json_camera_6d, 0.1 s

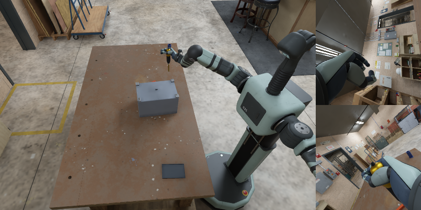R 29 -400 1450, -100 -7 0, 5 -75 66, 0, tips 12 34 101, 18 36 103, 4 33 102, -10 38 102. L 288 518 679, -93 35 14, 36 93 8, 6, tips 14 -26 91, 15 -53 92, 5 -37 62, -9 -34 55. Base. Camera 1251, 0 -67 -75
{"right": {"position": [0.029, -0.400, 1.450], "rotation": [0.047, -0.661, -0.749, 0.049, -0.748, 0.662], "gripper": 0.000, "thumb": [0.012, 0.034, 0.101], "index": [0.018, 0.036, 0.103], "middle": [0.004, 0.033, 0.102], "ring": [-0.010, 0.038, 0.102]}, "left": {"position": [0.288, 0.518, 0.679], "rotation": [0.105, -0.124, 0.987, 0.363, 0.928, 0.078], "gripper": 0.006, "thumb": [0.014, -0.026, 0.091], "index": [0.015, -0.053, 0.092], "middle": [0.005, -0.037, 0.062], "ring": [-0.009, -0.034, 0.055]}, "base": [0.000, 0.000, 0.000]}

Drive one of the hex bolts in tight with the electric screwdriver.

{"right": {"position": [0.053, -0.364, 1.445], "rotation": [0.050, -0.664, -0.746, 0.022, -0.746, 0.665], "gripper": 0.000, "thumb": [0.021, 0.054, 0.092], "index": [0.013, 0.009, 0.082], "middle": [0.005, 0.028, 0.098], "ring": [-0.010, 0.038, 0.102]}, "left": {"position": [0.287, 0.518, 0.679], "rotation": [0.106, -0.123, 0.987, 0.363, 0.929, 0.077], "gripper": 0.006, "thumb": [0.014, -0.026, 0.091], "index": [0.015, -0.053, 0.092], "middle": [0.005, -0.037, 0.062], "ring": [-0.008, -0.034, 0.055]}, "base": [0.000, 0.000, 0.000]}
